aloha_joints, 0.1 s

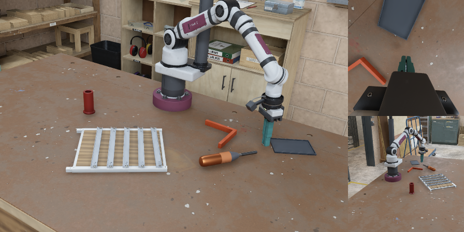R joints -70 53 76 -13 59 -89, 158 472 55, -4 3 -100, 63 77 0, 2. Camera 1260 738 690, -77 -44 -46, -52 85 6
[-1.225, 0.918, 1.326, -0.220, 1.033, -1.545, 0.02]

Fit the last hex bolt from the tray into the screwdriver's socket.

[-1.207, 0.925, 1.335, -0.213, 1.023, -1.593, 0.01]
